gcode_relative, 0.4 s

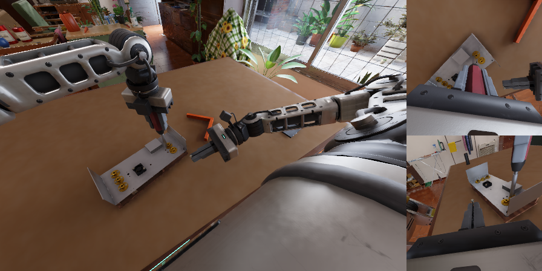R 304 -141 89, 16 94 -29, 99 -17 0, 2. L 431 -88 152, 0 0 -100, -70 -72 0, 28. Base. Head -33 50. Camera 104 -42 455, 54 -35 -76, -55 -84 0

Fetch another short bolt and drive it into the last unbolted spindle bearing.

T1 G91 G1 X2.7 Y34.3 Z1.6 A2.7 B-0.9 C0.2 S0.1
T2 G91 G1 X0.0 Y0.0 Z0.0 A0.0 B0.0 C0.0 S0.1
